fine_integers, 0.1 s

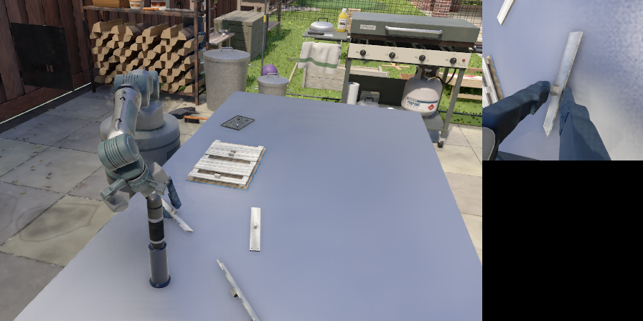R 407 -622 19, 30 36 -88, -57 -68 -47, 23. Base. Camera 823 -1482 668, -21 87 -45, 97 25 4
40672,-62234,1923,-25093,9114,-2311,2269,0,0,0

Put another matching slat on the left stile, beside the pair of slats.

40155,-62947,1873,-25095,9138,-2309,2270,1,-4,0
